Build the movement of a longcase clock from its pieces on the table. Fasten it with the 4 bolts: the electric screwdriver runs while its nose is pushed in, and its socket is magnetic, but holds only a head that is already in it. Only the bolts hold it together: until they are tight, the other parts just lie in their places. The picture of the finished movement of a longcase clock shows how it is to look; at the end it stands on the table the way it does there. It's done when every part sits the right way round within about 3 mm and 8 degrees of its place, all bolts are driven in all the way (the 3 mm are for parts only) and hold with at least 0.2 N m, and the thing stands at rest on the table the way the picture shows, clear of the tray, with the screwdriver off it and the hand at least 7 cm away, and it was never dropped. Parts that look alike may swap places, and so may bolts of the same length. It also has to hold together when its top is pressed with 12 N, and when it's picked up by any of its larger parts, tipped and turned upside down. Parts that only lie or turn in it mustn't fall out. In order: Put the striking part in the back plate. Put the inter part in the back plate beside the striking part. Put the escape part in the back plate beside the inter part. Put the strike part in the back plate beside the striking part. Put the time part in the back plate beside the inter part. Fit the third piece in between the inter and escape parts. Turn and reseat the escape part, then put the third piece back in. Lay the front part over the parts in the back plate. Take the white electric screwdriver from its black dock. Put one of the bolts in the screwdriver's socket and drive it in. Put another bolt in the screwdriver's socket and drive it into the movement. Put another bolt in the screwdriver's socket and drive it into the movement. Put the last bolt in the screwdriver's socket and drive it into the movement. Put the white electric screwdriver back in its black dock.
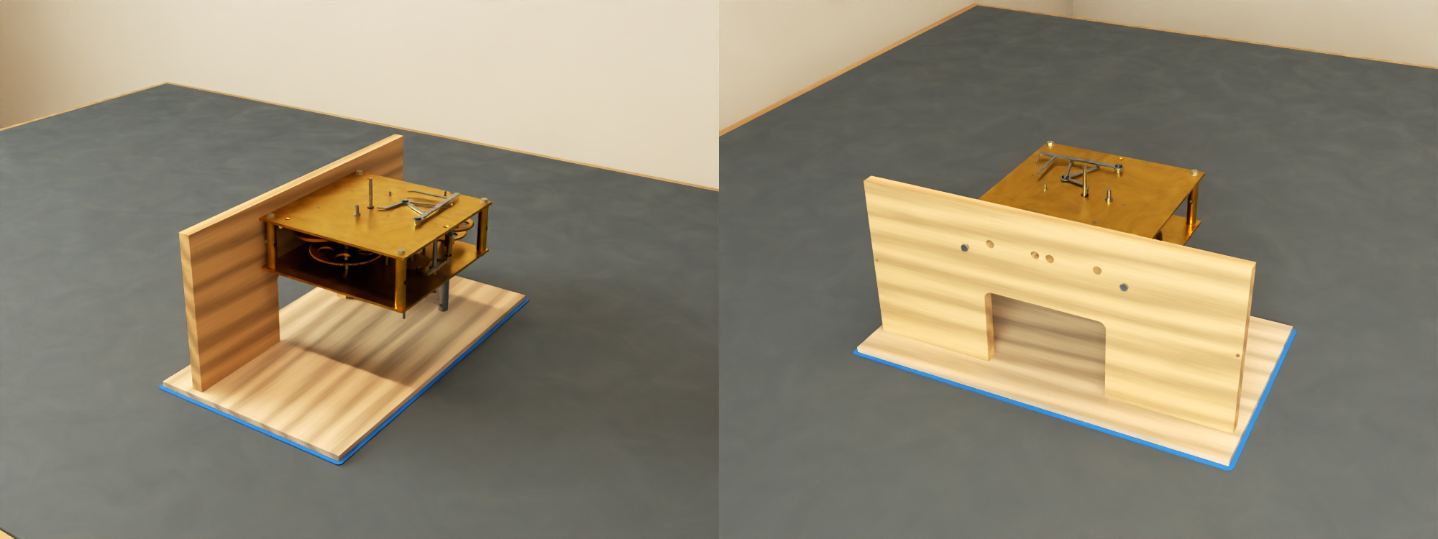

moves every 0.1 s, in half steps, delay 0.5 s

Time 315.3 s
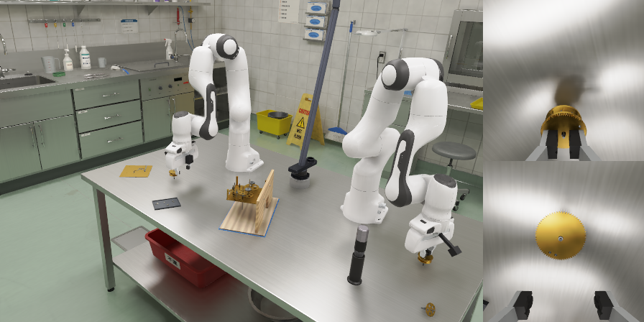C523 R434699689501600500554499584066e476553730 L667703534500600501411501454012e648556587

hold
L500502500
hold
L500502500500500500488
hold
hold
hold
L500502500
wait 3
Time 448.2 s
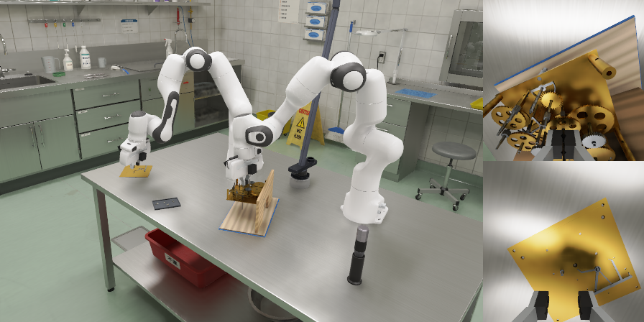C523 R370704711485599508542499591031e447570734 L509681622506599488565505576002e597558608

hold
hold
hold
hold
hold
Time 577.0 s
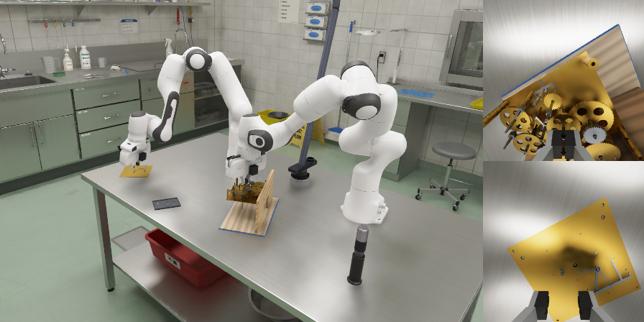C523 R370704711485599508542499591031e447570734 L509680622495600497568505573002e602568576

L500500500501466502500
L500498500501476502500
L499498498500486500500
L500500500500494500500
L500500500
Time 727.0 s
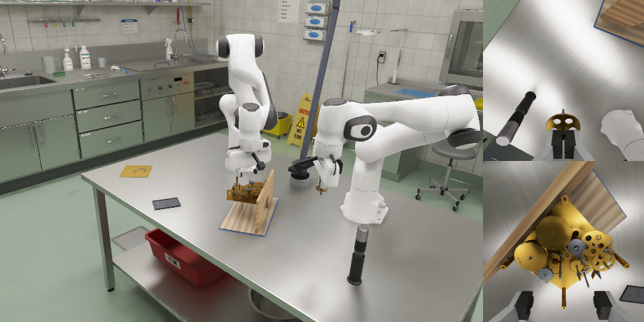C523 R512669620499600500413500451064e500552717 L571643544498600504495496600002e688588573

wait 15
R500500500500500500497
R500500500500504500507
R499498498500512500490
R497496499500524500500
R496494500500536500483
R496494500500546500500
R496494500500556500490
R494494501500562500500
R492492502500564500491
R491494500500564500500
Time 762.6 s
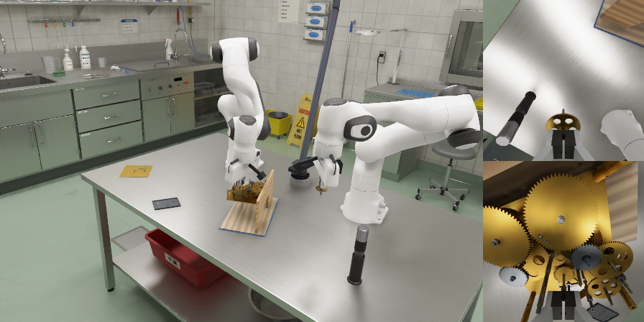C523 R504681621493600506444501417003e494556707 L571643544498600504495496600002e688589573

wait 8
R498502501501500497500
R497500502499500494500
R497500502495502491500
R497500502494502490500
R497500502495500491500
R498500501497500495500
hold
hold
hold
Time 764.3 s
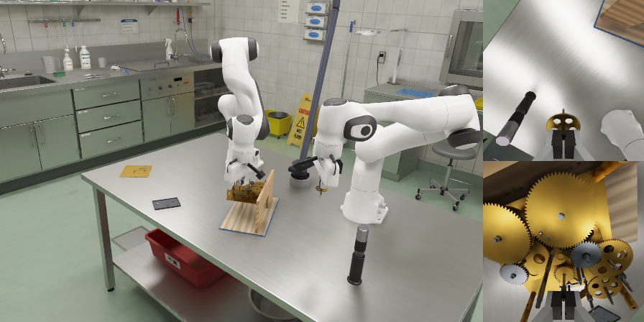C523 R504681621497600504444502417003e494555708 L571643544498600504495496600002e688589573

hold
hold
hold
hold
hold
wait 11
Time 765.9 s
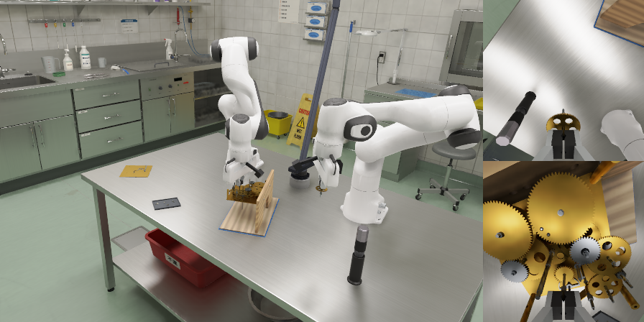C523 R504681621501600502444502417003e494555709 L571643544498600504495496600002e688589573

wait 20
R500502500500500500514
R500502500500500500506
hold
hold
hold
hold
hold
hold
hold
hold
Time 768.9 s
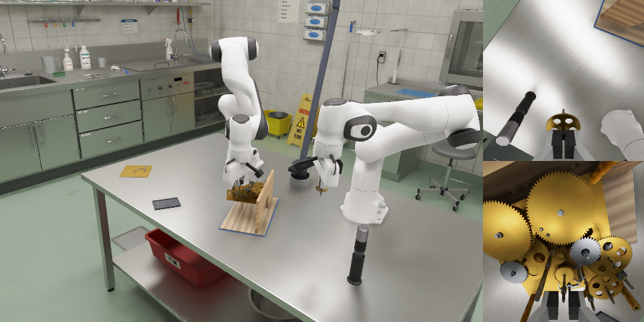C523 R504681621501600502444502417007e494555709 L571643544498600504495496600002e688589573

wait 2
R500498500
R500490500
R499482498
R499470498
R498460501
R500458500
R500466500502500499540
R500480500502500499540
R500492500500500500540
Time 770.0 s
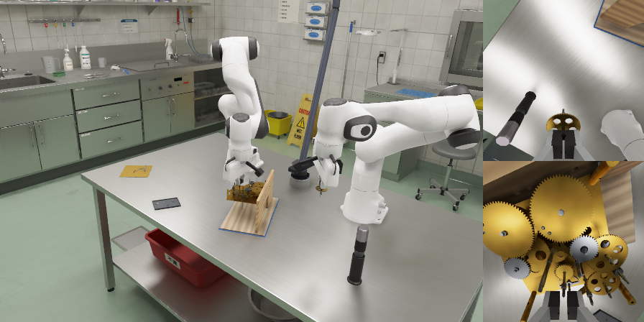C523 R504679621501600502444502417008e495554710 L571643544498600504495496600002e688589573

R500498500500500500540
R500500500500500500527
hold
hold
hold
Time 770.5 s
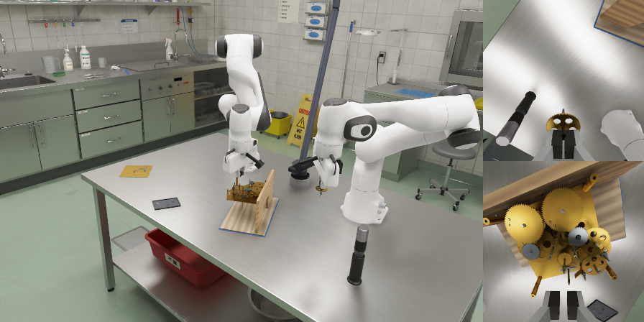C523 R504671621502600502444503417008e499552716 L571643544498600504495496600002e688589573

hold
hold
hold
hold
hold
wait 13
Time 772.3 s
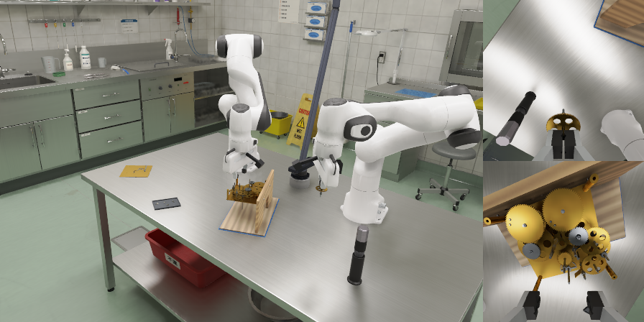C523 R504670621502600502444503417050e499552717 L571643544498600504495496600002e688589573

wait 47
R498500501500502500500 L498498504
R486500508500508500500 L488490516
R471498518501518502503 L477480532498502501500e486486496
R451496532501528502500 L460470550498504501500
R438496544502538503493 L448466566
R424498552500548504500 L441470575501504502500e458472482
R418502558501554506490 L438476577501504502500
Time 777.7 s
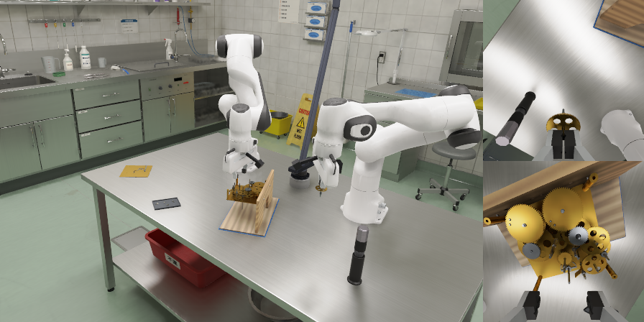C523 R503670622502600502443503418050e499552717 L571643544498600504495496600002e688588573

R415502562501554506500 L434484579501504502500
R414504563500554504500 L433492581499504503500e439468482
R412504559500554504500 L433498581499506503500
R411504557501556506496 L435502580
R409506558501556506500 L435506580501504502500e428466495
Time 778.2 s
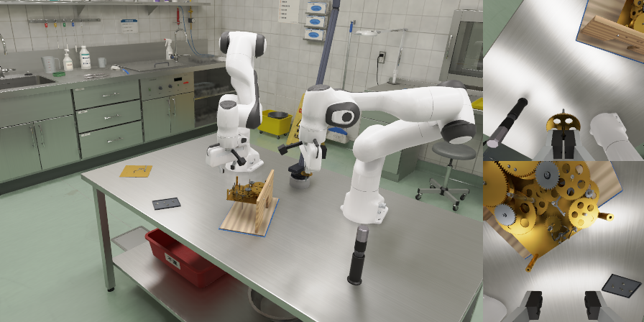C523 R488670632500600502419501441043e503550724 L558635560497600503498497600002e681583570

R407510559501556506500 L435510580499504503500
R410514560501554506500 L435518580499504503500
R413514561499554507496 L436524578499504503500e420468513
R414514560498554505500 L438532577499504503500
R414512560498554505497 L441538575499504503500e416470527
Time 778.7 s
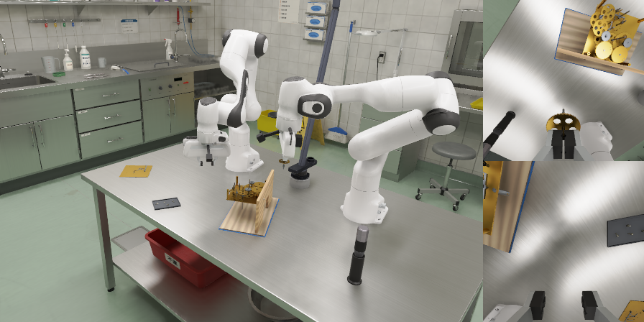C523 R465671648497600503401497489039e506549730 L541634581497600503501497600002e664575566

R412510559499554507500 L444546571501504502500
R410510560498554508500 L444554568500506504500
R410514560498556508500 L448566562e416480543
R412518559497556506500 L455576555499504503500
R412518559497554506500 L464580541499504503500
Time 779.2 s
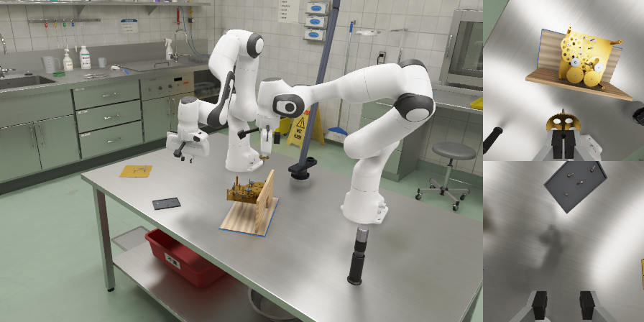C523 R442674663495600505408493539032e502549730 L524640602496600502505498600002e642566569

R412518559495554507503 L472578527
R412518559495554507500 L483570514500502504500
R413520561495554507496 L494562506
R415522562495554507500 L500554500
R417526561495554507500 L502546499
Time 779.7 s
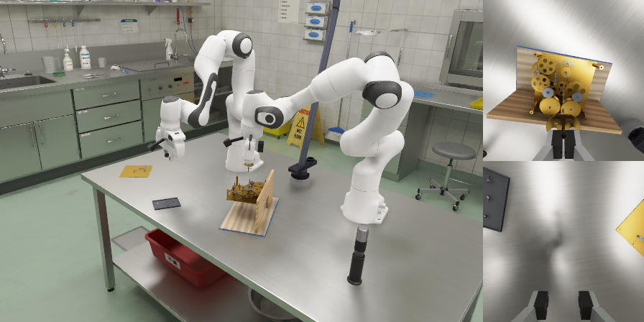C523 R418678679492599506440490580032e491550730 L511657619496600502509499600002e619560579

R418530558495554507500 L500528500
R419536560493554508500
R421540556493552508500
R429546549495548507500
R443550537495538507500
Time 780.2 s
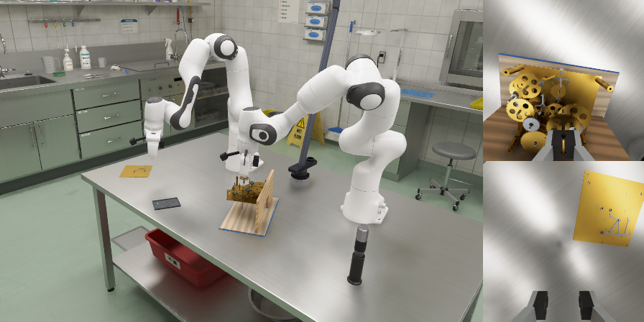C523 R395683695489599507487491599030e476553731 L508673622495600502510499599002e606563582

R457554526497526506500
R473554513498512505500
R489546504
R497528499
hold
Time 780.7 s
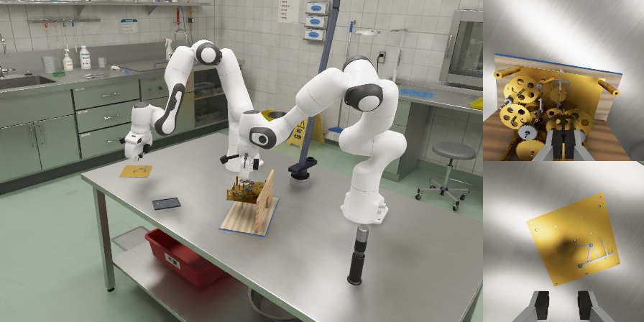C523 R374694709487599508535497594030e459561731 L508676622494600502510499599002e604564582

R501500497500500500500
hold
hold
hold
hold
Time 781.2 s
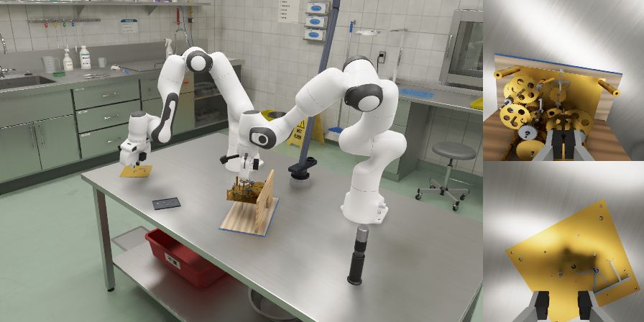C523 R369704712485598508543499590030e448570729 L508676622494600502510499599002e604564581

hold
hold
hold
hold
hold
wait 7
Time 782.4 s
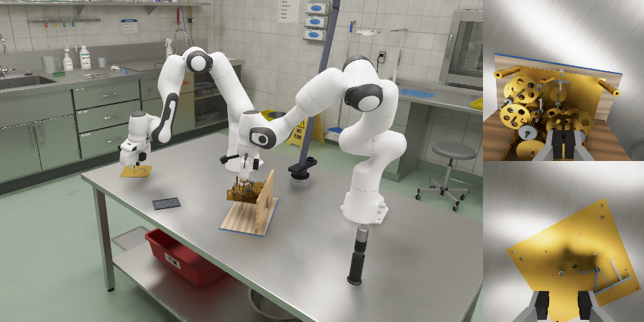C523 R370704712485598508543499590030e448570728 L508676622494600502510499599002e604564581

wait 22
L502500499
L503502498496496500500
L502506496492492502500
L503508498492492502500
L505512497494494501500
L504514500497496499500
L501516502
L500510500
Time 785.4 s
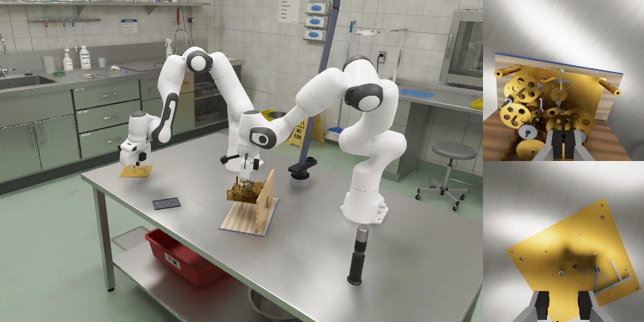C523 R370704712485598508543499590030e448570729 L508676622494600501509500600002e604563582

L500504500
L500500500
hold
hold
hold
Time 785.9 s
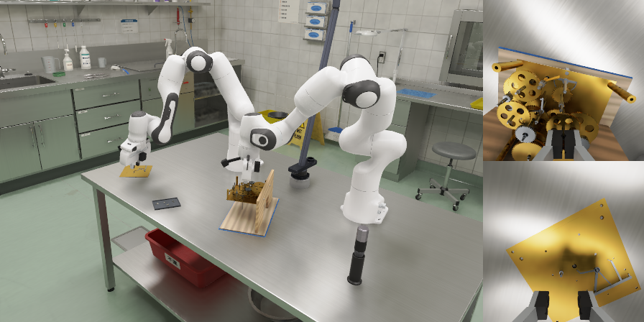C523 R370704712485598508543499590030e448570729 L509679622494600496504504600002e602563585

hold
hold
hold
hold
hold
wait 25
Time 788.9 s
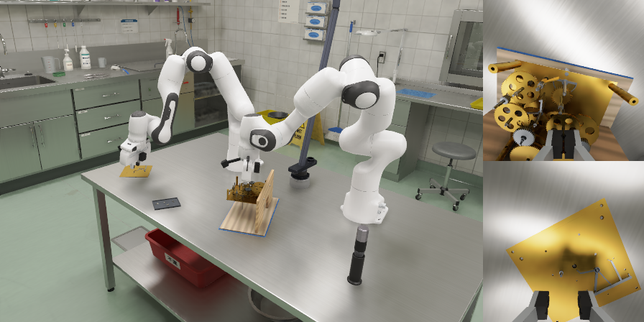C523 R370704712485598508543499590030e448570729 L509680622494600496504504600002e602563585

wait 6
L498502501
L497504499502500499500
L500504500
L500504500
hold
L500502500
hold
L500502500498500501500
hold
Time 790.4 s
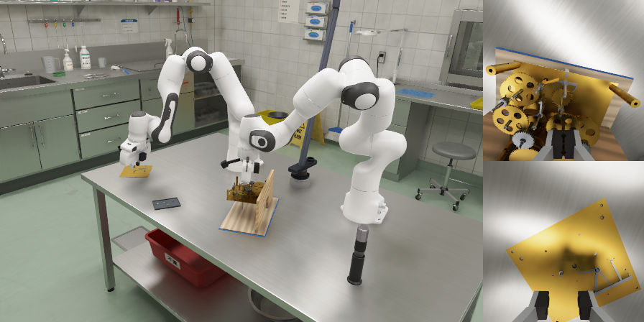C523 R370704712485598508543499590030e448570729 L509680622495600497504503600002e601564584

L500502500499500498500
hold
L500500500501500497500
hold
L500502500503500501500
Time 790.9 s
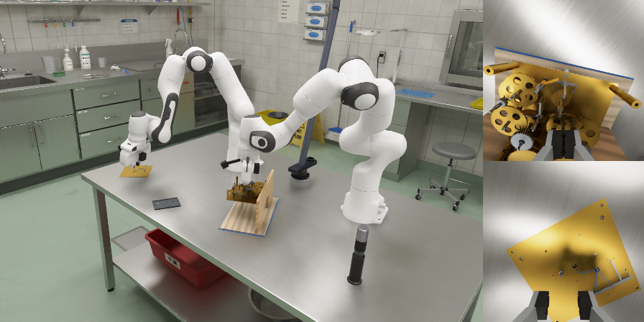C523 R370704712485598508543499590030e448570729 L509681622494600497504504600002e601564584

hold
L500500500502500503500
L500500500499500503500
L500502500497500502500
L500502500496500500500
